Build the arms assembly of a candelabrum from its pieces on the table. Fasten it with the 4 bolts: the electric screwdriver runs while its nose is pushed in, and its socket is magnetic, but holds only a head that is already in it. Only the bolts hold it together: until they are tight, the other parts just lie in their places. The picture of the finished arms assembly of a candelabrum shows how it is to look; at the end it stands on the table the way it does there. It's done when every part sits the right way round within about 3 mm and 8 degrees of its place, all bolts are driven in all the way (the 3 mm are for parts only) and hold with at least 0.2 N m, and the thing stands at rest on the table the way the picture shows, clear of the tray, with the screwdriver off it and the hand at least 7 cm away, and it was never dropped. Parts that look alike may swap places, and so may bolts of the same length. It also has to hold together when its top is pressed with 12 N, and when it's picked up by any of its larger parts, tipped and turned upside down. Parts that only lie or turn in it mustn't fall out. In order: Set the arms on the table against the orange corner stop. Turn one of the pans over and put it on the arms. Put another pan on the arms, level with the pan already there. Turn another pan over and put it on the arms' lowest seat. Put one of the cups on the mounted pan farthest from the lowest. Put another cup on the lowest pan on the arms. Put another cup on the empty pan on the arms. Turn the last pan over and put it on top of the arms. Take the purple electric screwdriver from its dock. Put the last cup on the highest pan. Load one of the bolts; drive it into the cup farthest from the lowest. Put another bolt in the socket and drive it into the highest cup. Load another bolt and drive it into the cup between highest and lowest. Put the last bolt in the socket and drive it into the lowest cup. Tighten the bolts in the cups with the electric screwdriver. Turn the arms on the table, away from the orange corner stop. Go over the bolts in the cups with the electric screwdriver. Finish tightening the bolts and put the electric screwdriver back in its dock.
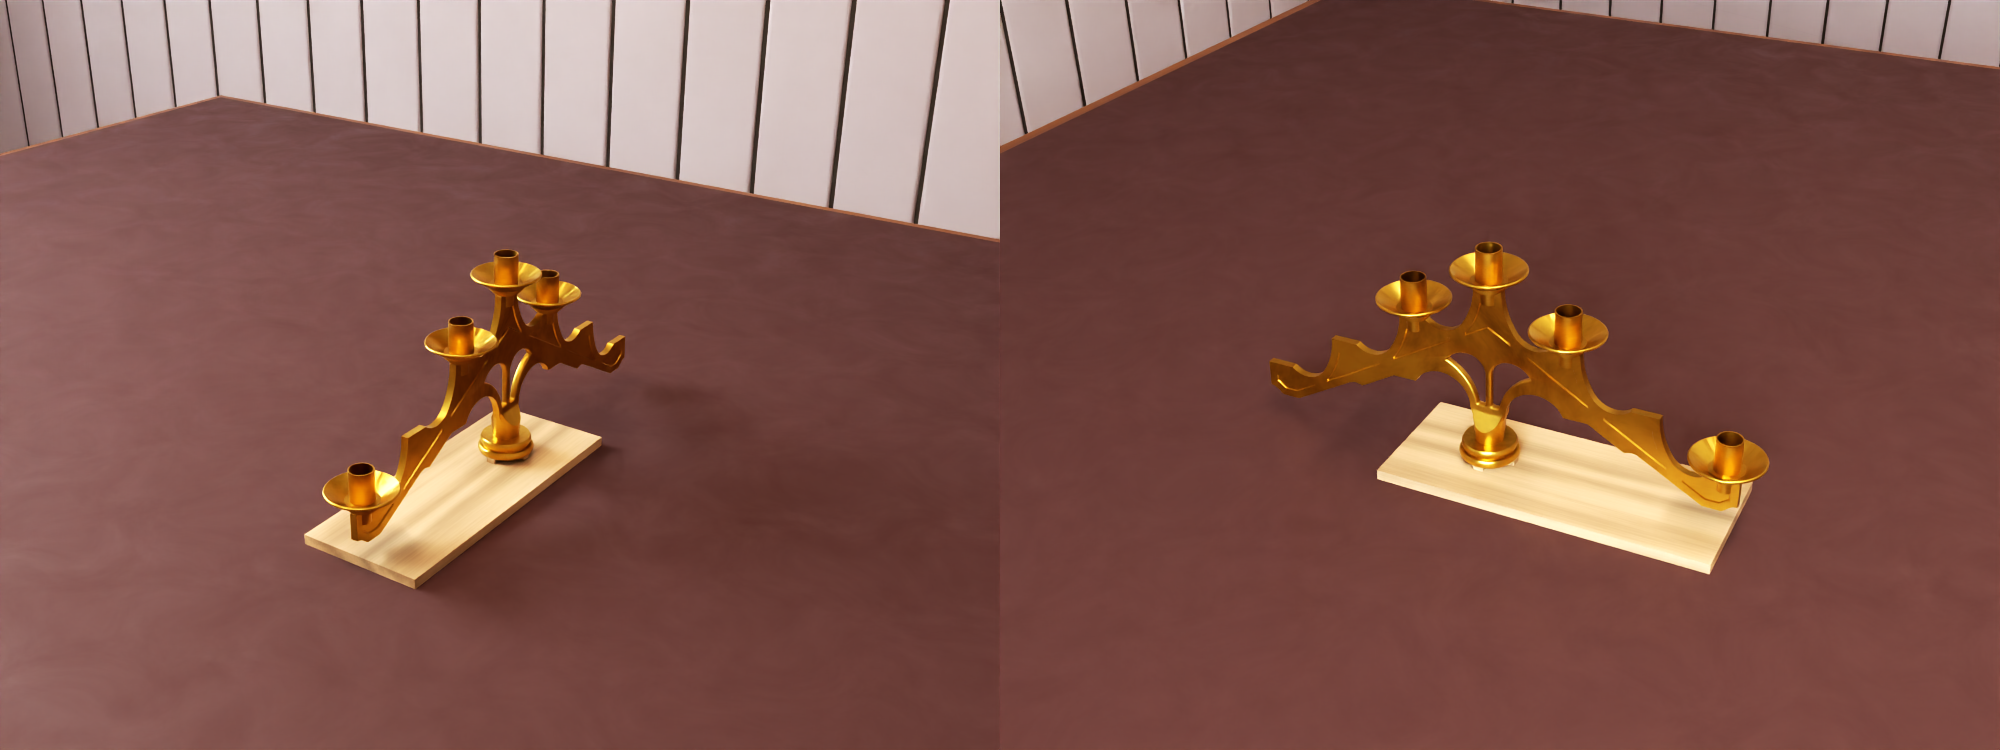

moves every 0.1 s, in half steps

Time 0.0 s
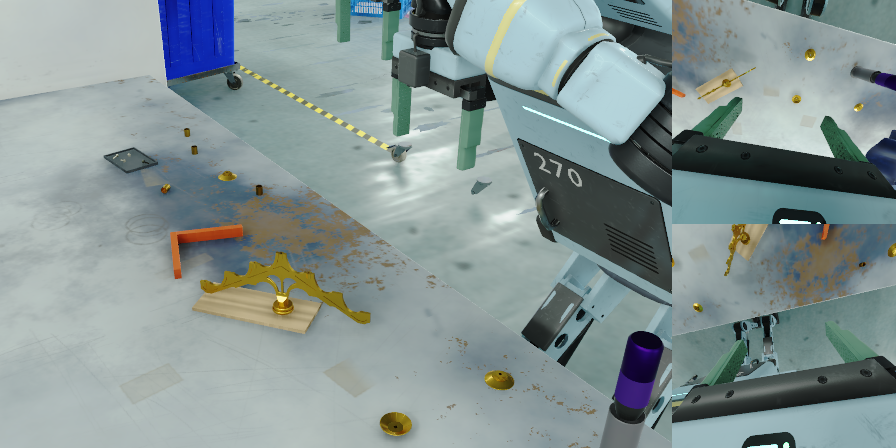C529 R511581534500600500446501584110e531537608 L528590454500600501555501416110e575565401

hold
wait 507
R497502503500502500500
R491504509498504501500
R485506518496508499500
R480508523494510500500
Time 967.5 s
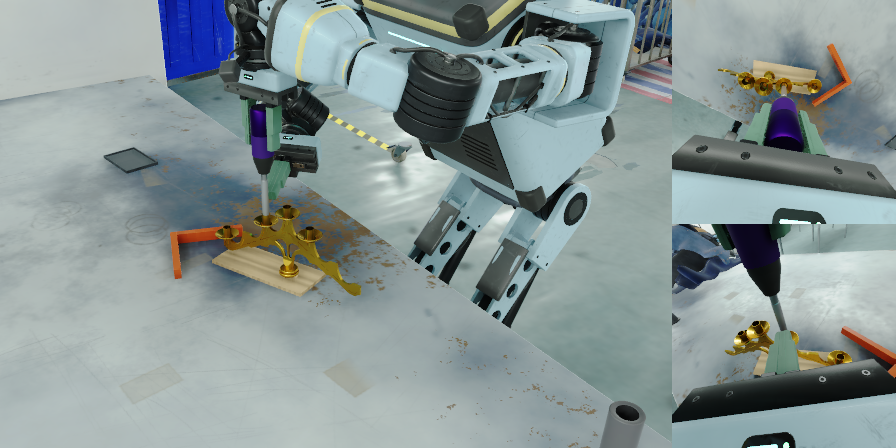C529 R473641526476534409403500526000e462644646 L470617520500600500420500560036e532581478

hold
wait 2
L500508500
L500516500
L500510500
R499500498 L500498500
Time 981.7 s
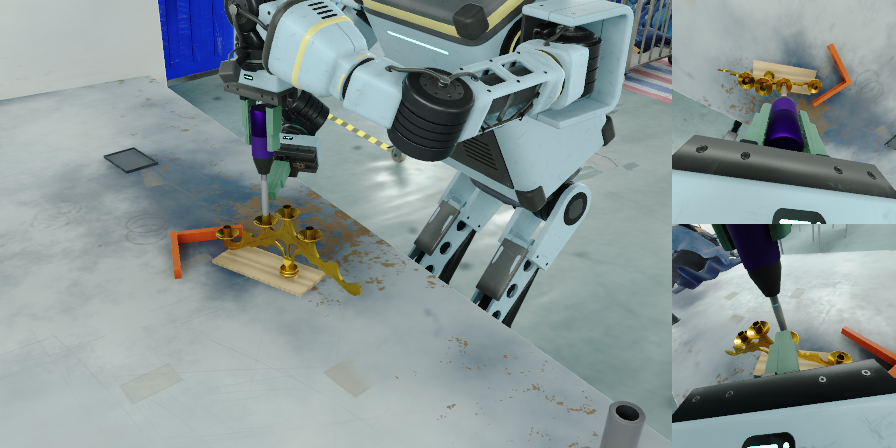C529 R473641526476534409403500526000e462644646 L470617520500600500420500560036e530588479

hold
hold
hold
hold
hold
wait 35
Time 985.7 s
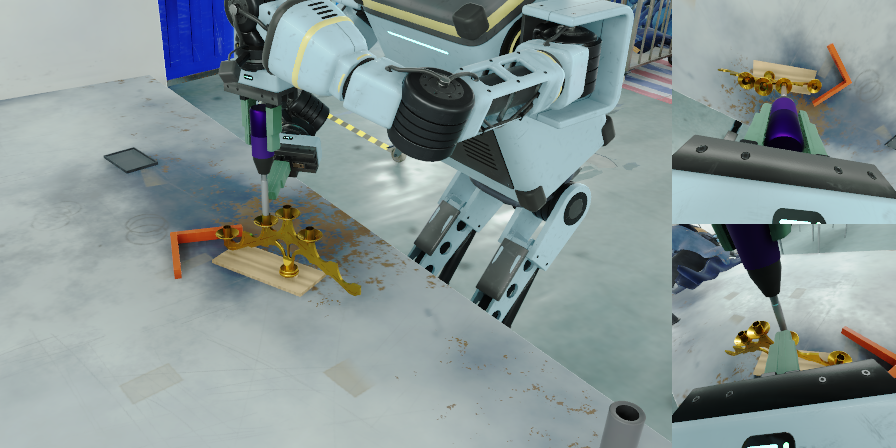C529 R473641526476534409403500526000e462644646 L470617520500600500420500560036e530588479

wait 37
L500500500
L500504500
L500512500
L500516500
L500506500
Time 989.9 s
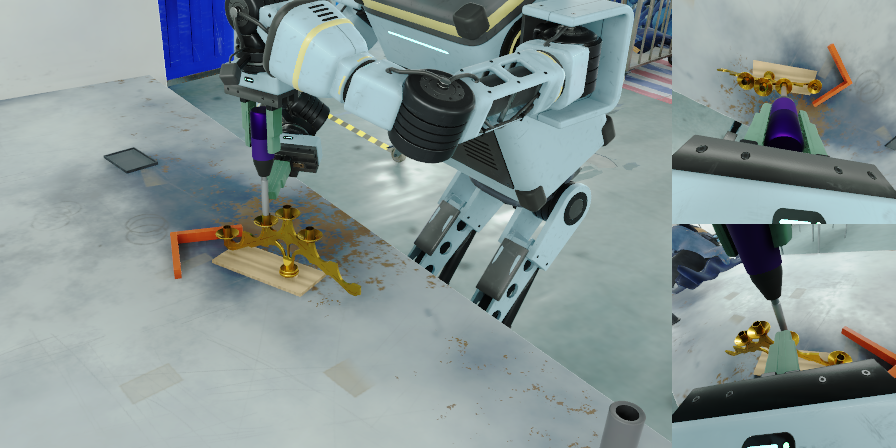C529 R473641526476534409403500526000e462644646 L470618520500600500420500560036e530588479

L498496501
L498496501
hold
L500502500
hold
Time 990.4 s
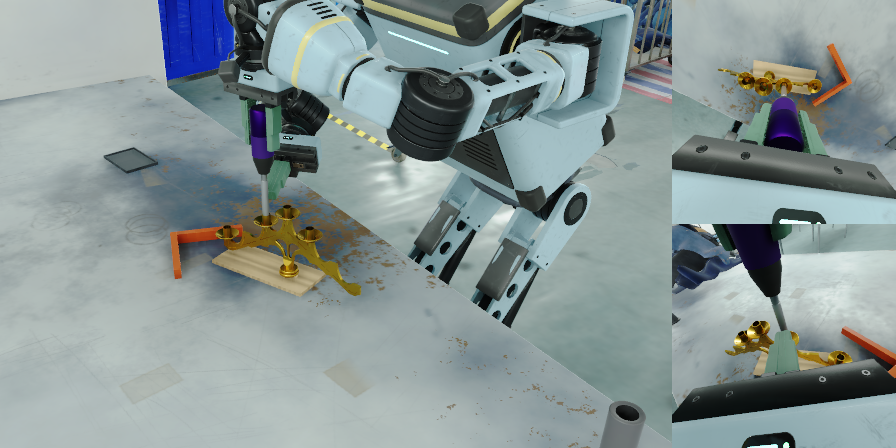C529 R473641526476534409403500526000e462644646 L470617520500600500420500560036e530588479

Le497522503
hold
hold
hold
hold
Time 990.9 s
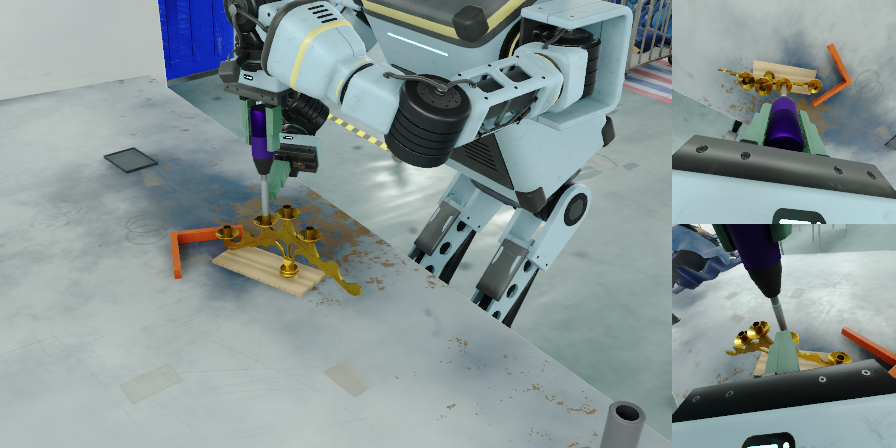C529 R473641526476534409403500526000e462645646 L470617520500600500420500560036e529590480

hold
hold
hold
hold
hold
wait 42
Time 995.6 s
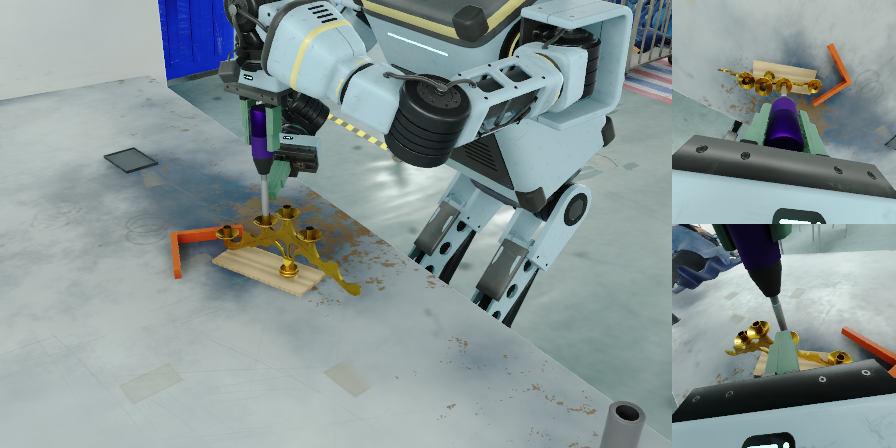C529 R473641526476534409403500526000e462645646 L470617520500600500420500560036e529590480

hold
hold
hold
hold
hold
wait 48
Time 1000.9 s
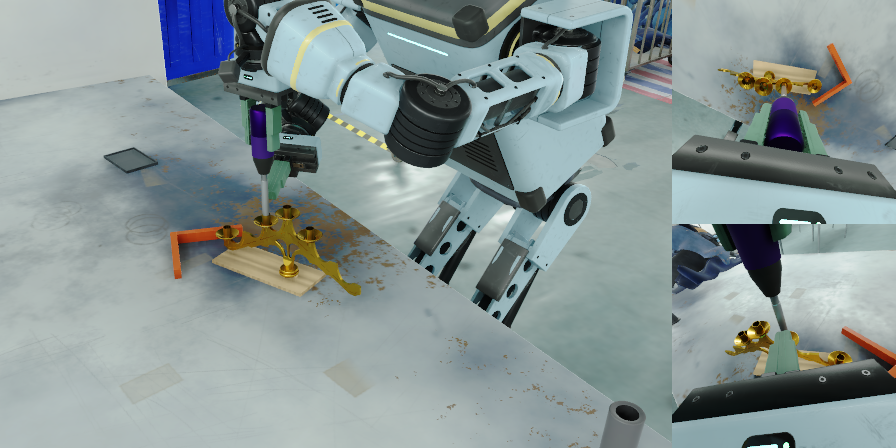C529 R473641526476534409403500526000e462645646 L470617520500600500420500560036e529590480

hold
hold
hold
hold
hold
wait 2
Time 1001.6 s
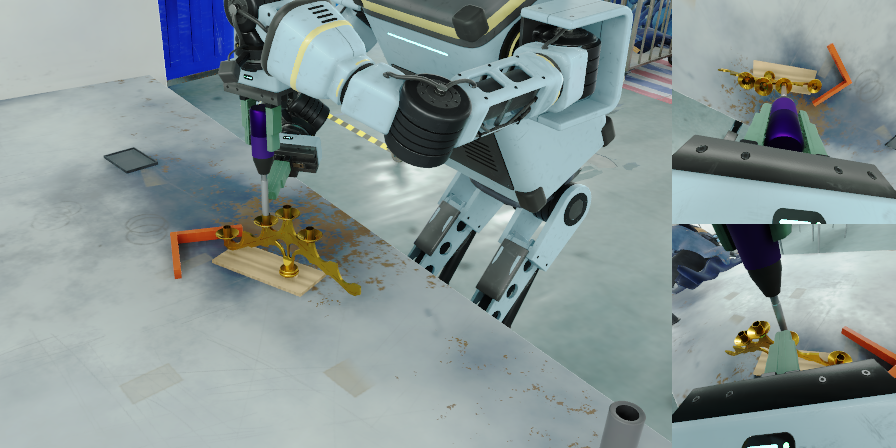C529 R473641526476534409403500526000e462645646 L470617520500600500420500560036e529590480

hold
hold
hold
hold
hold
